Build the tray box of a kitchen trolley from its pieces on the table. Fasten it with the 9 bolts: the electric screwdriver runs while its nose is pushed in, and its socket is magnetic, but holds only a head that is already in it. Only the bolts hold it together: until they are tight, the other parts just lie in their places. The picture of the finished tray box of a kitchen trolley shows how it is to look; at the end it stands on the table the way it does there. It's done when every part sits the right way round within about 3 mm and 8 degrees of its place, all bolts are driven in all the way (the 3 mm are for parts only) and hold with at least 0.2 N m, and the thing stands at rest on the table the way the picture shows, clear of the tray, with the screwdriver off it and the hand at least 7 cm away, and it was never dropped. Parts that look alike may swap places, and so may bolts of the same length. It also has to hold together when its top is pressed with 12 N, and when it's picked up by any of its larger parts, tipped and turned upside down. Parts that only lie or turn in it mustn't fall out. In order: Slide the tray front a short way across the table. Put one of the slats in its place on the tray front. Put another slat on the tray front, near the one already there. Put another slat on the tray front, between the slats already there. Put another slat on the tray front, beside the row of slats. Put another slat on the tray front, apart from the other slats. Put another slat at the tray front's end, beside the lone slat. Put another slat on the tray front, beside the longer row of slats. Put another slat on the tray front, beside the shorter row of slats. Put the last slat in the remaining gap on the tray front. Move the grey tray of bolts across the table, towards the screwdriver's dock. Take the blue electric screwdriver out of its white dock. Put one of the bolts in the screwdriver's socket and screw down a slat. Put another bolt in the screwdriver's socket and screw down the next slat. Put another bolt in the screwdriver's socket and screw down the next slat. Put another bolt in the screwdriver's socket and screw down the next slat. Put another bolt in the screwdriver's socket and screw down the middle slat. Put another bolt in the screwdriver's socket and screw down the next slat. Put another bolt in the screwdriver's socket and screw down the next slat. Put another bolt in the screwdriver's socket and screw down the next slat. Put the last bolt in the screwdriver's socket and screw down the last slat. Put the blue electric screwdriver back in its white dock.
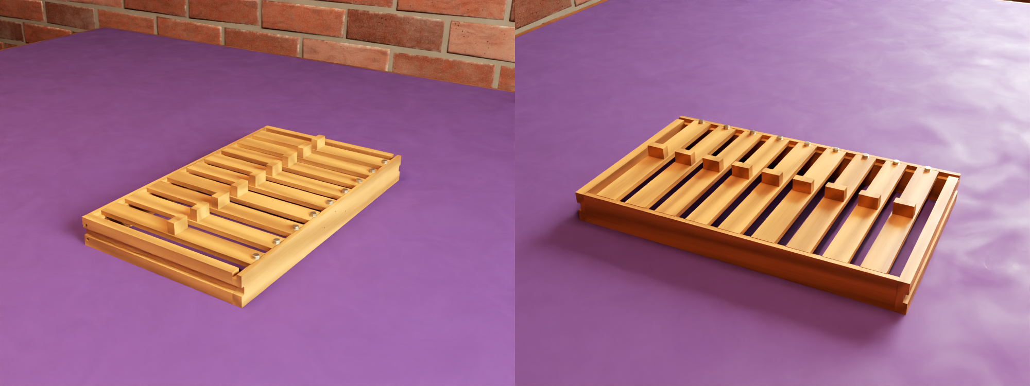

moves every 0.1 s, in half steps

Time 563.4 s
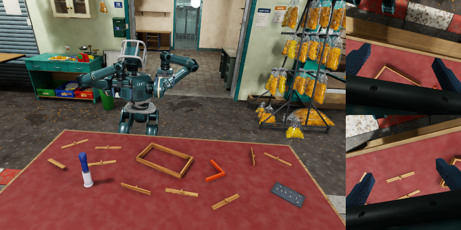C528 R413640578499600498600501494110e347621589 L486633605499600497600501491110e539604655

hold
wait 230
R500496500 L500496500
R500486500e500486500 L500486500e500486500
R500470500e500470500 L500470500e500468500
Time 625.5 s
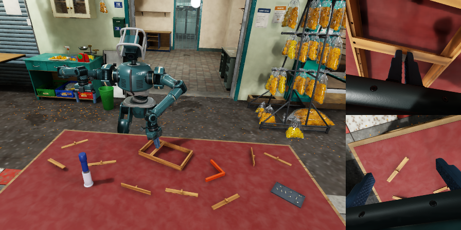C528 R351648571499600498600501494110e298616620 L482710523525596486549501587007e514625582

R500500500500500500460 L500504500500500500514
R498504496500506500460
R496510492502514501460
R493520486503528502460 L500496500
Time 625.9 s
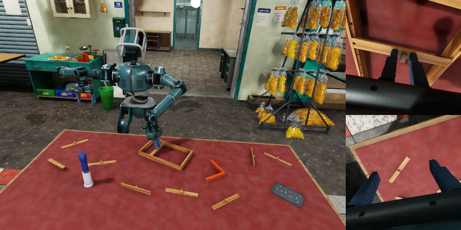C528 R351650570498600499599502487084e298616620 L482711523525596486549501587021e513625581

R492530480502542504460 L499488502
R488538475502554504460 L498472506
R485542473504560505460 L500458514501500503500
R484544470503564507462 L498442525501500506500
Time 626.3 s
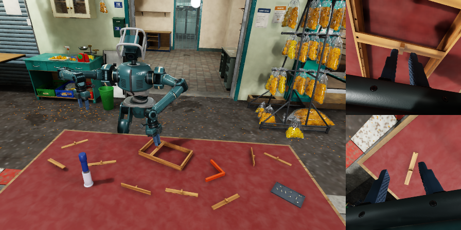C528 R348658565495600503586506449048e300618617 L482704525523596486549501587021e516622583

R486546471503564507500 L497434537504500508500
R486546471502564508500e512504482 L496424545506500509500
R481544470502564508500 L498422552506500509500
R483542469500564510500 L496420555506500509500
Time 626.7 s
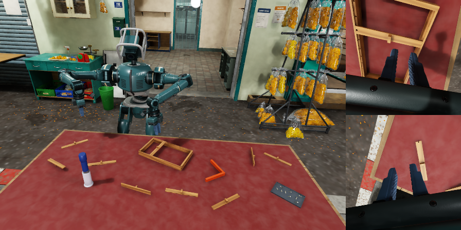C528 R345667559491599508552511415024e302620613 L481688535517598489549502587021e524615590

R483544469500564510500 L493422556508500510500
R484546467500564510500 L493422556508500510500e530468537
R483546469499564512500 L496422555506500509500
R484546470499564512500 L497418558506500509500
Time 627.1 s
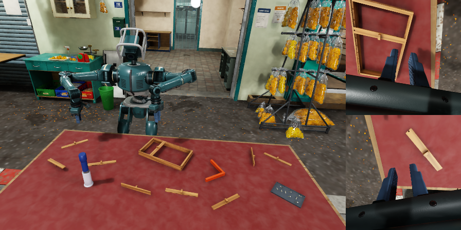C528 R342677552488598513505514401024e306623608 L480671548510599492549502587021e531608598

R484546470498564513500 L496418560508500510500
R484548470498564513500 L498426557508500510500
R484548470497564515500 L500436550507500507500
R486546471497564515500e528512473 L500452536505500506500
